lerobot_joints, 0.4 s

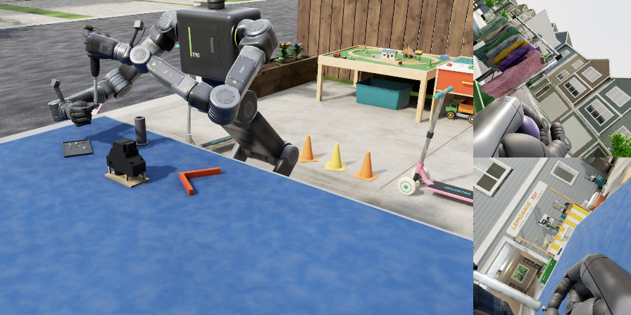R joints 38 31 -33 67 142 -75 1, 477 -116 940, -56 80 20, 82 57 0, 0, tips 18 40 106, 19 52 108, 7 44 69, -10 41 62, -21 40 56. L joints 61 17 -59 106 21 -13 126, 453 -165 1175, -22 -96 19, -97 18 -18, 0, tips 36 -64 103, 19 -35 71, 6 -34 70, -9 -30 66, -22 -31 61. Torso joints 271. Base. Camera 1397 1328 1423, -69 -62 -38, -66 75 0
{"right_j1.pos": 37.7, "right_j2.pos": 31.5, "right_j3.pos": -33.4, "right_j4.pos": 67.0, "right_j5.pos": 142.4, "right_j6.pos": -75.1, "right_j7.pos": 0.8, "right_grip.pos": 0, "right_thumb_x.pos": 17.8, "right_thumb_y.pos": 39.8, "right_thumb_z.pos": 106.1, "right_index_x.pos": 19.0, "right_index_y.pos": 52.4, "right_index_z.pos": 108.2, "right_middle_x.pos": 6.5, "right_middle_y.pos": 43.5, "right_middle_z.pos": 69.0, "right_ring_x.pos": -10.2, "right_ring_y.pos": 41.3, "right_ring_z.pos": 61.8, "right_little_x.pos": -21.4, "right_little_y.pos": 39.7, "right_little_z.pos": 56.0, "left_j1.pos": 60.6, "left_j2.pos": 16.7, "left_j3.pos": -59.2, "left_j4.pos": 105.7, "left_j5.pos": 20.9, "left_j6.pos": -13.3, "left_j7.pos": 126.5, "left_grip.pos": 0, "left_thumb_x.pos": 36.2, "left_thumb_y.pos": -63.6, "left_thumb_z.pos": 102.7, "left_index_x.pos": 19.5, "left_index_y.pos": -35.2, "left_index_z.pos": 70.8, "left_middle_x.pos": 5.6, "left_middle_y.pos": -33.8, "left_middle_z.pos": 69.9, "left_ring_x.pos": -8.8, "left_ring_y.pos": -30.3, "left_ring_z.pos": 65.6, "left_little_x.pos": -21.6, "left_little_y.pos": -31.1, "left_little_z.pos": 60.8, "t1.pos": 270.8, "forward.pos": 0.0, "left.pos": 0.0, "turn_left.pos": 0.0}

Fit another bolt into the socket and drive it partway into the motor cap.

{"right_j1.pos": 33.3, "right_j2.pos": 33.2, "right_j3.pos": -31.1, "right_j4.pos": 72.8, "right_j5.pos": 143.1, "right_j6.pos": -68.2, "right_j7.pos": 2.0, "right_grip.pos": 0, "right_thumb_x.pos": 18.5, "right_thumb_y.pos": 41.7, "right_thumb_z.pos": 105.1, "right_index_x.pos": 19.0, "right_index_y.pos": 51.3, "right_index_z.pos": 107.8, "right_middle_x.pos": 6.4, "right_middle_y.pos": 43.7, "right_middle_z.pos": 68.5, "right_ring_x.pos": -10.3, "right_ring_y.pos": 41.3, "right_ring_z.pos": 61.8, "right_little_x.pos": -21.1, "right_little_y.pos": 39.7, "right_little_z.pos": 56.1, "left_j1.pos": 61.0, "left_j2.pos": 16.8, "left_j3.pos": -59.4, "left_j4.pos": 105.8, "left_j5.pos": 21.0, "left_j6.pos": -13.5, "left_j7.pos": 126.5, "left_grip.pos": 0, "left_thumb_x.pos": 34.8, "left_thumb_y.pos": -65.6, "left_thumb_z.pos": 102.3, "left_index_x.pos": 21.9, "left_index_y.pos": -45.2, "left_index_z.pos": 54.8, "left_middle_x.pos": 5.3, "left_middle_y.pos": -44.5, "left_middle_z.pos": 60.4, "left_ring_x.pos": -9.9, "left_ring_y.pos": -41.2, "left_ring_z.pos": 54.5, "left_little_x.pos": -21.7, "left_little_y.pos": -41.8, "left_little_z.pos": 49.3, "t1.pos": 270.9, "forward.pos": 0.0, "left.pos": 0.1, "turn_left.pos": 0.0}
